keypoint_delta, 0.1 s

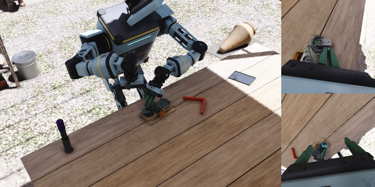R -118 1020 1269, 0 100 0, -100 0 -7, 104. L -62 1230 1447, -47 74 -48, -70 2 71, 8. Base. Camera 1288, -5 62 78, 100 8 0

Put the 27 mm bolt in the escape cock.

R500500500 L500503500506500494495500506
